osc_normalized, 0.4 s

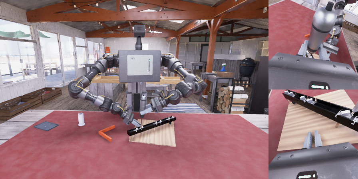R 402 -43 21, 21 79 -58, 97 -26 0, 11. L 523 -45 183, -12 -90 -42, -99 9 9, 35. Base. Camera 1359 -188 527, -96 11 -24, 11 99 0

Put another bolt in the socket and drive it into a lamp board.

[0.000, 0.000, 0.000, 0.000, 0.000, 0.000, 0.81, 0.009, 0.003, -0.020, 0.000, 0.000, 0.000, 0.99, 0.000, 0.000, 0.000]
